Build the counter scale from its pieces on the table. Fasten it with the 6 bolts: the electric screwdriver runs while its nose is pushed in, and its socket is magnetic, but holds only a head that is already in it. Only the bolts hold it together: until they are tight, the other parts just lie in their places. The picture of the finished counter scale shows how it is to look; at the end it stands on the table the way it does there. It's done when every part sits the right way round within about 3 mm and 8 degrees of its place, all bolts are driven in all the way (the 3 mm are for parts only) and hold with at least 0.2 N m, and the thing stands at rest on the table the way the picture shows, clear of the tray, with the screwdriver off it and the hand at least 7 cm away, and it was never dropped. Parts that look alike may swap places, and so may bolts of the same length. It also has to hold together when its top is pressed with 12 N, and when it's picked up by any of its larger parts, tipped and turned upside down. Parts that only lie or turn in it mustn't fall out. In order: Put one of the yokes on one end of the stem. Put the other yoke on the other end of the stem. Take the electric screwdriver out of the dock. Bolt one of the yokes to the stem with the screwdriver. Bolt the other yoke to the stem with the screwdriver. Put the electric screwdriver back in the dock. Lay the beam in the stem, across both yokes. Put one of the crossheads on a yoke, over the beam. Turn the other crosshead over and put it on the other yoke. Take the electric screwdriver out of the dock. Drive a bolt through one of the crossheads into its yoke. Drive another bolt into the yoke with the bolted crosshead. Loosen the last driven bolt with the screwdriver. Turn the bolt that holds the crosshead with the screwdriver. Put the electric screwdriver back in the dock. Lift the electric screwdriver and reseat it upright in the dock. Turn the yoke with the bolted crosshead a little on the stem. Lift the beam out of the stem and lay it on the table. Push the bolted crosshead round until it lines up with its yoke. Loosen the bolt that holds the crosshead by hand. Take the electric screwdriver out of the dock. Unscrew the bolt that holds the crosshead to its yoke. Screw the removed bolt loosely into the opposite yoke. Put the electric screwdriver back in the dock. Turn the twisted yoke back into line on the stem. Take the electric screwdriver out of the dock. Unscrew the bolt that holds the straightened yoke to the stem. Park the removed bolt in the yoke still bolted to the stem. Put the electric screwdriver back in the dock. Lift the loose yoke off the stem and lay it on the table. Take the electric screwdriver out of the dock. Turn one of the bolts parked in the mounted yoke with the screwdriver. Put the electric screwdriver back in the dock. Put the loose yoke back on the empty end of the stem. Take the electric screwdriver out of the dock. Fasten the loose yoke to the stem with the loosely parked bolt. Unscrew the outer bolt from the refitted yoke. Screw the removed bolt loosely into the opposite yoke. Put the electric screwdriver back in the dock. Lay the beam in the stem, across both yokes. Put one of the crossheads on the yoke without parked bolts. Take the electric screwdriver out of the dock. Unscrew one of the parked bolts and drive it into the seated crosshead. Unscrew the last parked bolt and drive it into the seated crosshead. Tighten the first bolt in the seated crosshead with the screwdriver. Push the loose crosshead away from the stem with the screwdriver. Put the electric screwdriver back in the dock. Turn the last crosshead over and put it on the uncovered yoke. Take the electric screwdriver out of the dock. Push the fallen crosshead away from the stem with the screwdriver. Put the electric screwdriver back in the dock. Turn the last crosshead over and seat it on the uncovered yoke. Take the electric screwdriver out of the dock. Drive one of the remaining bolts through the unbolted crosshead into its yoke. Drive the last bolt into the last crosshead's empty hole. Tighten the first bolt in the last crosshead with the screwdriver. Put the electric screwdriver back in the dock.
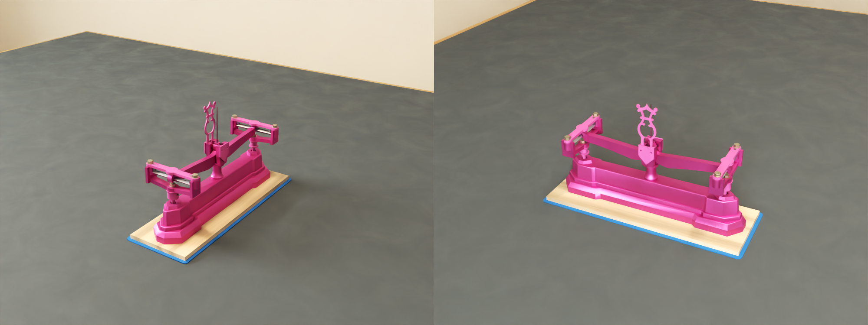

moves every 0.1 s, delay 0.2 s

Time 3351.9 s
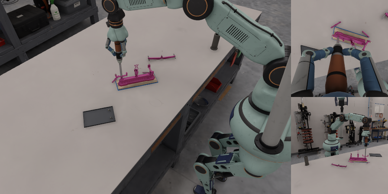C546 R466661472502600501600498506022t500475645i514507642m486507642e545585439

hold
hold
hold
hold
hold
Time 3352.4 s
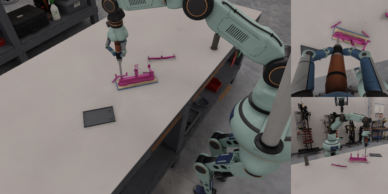C546 R466662472502600501600498506022t500474645i514507642m486507642e545585439

hold
hold
hold
hold
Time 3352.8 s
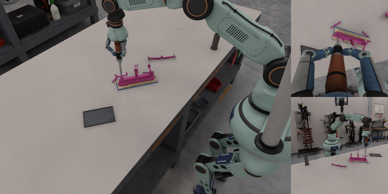C546 R466661472502600501600498506022t500474645i514507642m486507642e545585439

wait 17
R500497500
hold
R501498500
hold
R500500501
R500502501m515484488
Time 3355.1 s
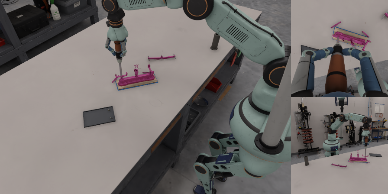C546 R466661472502600501600498506022t500474645i514507642m486507642e545584439

R500502500
R500499500
hold
Rm515484487
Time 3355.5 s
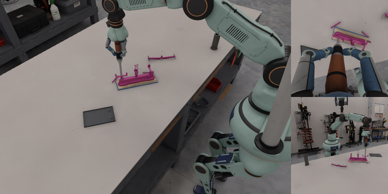C546 R466661472502600501600498506022t500475645i514507642m486507642e545585439

hold
hold
hold
Ri482479483
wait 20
R500498500
R500497500
hold
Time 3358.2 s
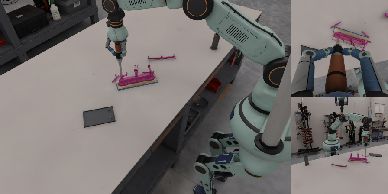C546 R466661472502600501600498506022t500474645i514507642m486507642e545585439

hold
R501500499
R501501499t501528484
R500501500t501528484
